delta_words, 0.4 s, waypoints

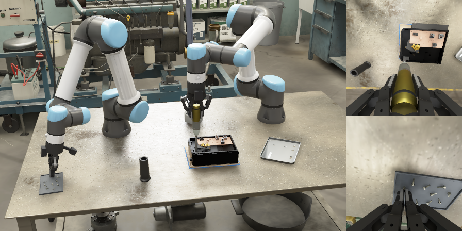R -552 1015 1614, -20 98 -8, 37 0 -93, 2. L 78 788 1693, -1 100 -1, 99 1 15, 37. Camera 1045, -1 43 90, 100 3 0

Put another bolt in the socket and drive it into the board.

R down 1 tipaway 0 close 2 L left 2 down 1 tipaway 0 close 10
